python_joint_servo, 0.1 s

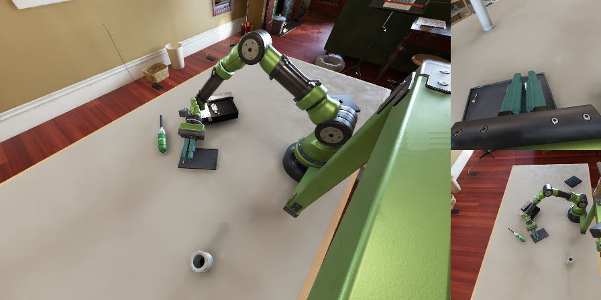R joints -4 59 12 87 26 91 10, 359 275 35, -49 78 -38, 84 54 1, 10. Camera 28 444 537, 38 -45 -81, -76 -65 0
arm.servo_j([-0.072, 1.028, 0.208, 1.517, 0.459, 1.592, 0.170])
arm.gripper.move(0.010)

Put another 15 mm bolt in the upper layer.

arm.servo_j([-0.071, 1.031, 0.208, 1.519, 0.460, 1.589, 0.166])
